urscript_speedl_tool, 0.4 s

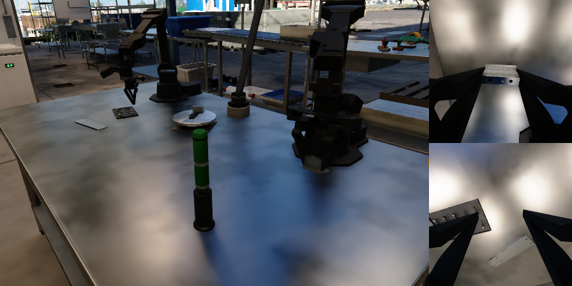R -354 347 1276, -1 100 0, 19 1 -98, 64. L 201 296 572, -8 98 -18, -58 10 81, 43. Camera 438, -1 40 92, 100 3 0

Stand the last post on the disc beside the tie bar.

speedl(in_tool([-0.134, -0.173, 0.019, -0.01, -0.01, -0.38]), a=5) # right
rq_move(10) # right
speedl(in_tool([0.115, 0.137, -0.011, -0.08, 0.04, 0.68]), a=5) # left
rq_move(129) # left
